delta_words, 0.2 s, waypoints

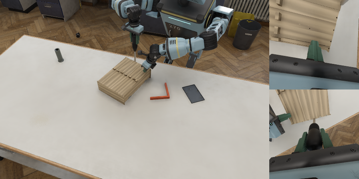R -16 836 1163, -1 100 -1, -79 0 61, 36. L 53 996 1047, -27 94 21, 61 0 79, 0. Base. Camera 1107, -1 75 66, 100 2 0

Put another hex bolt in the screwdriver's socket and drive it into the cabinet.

R up 1 near 2 tipaway 0 close 36 L right 0 B500500500
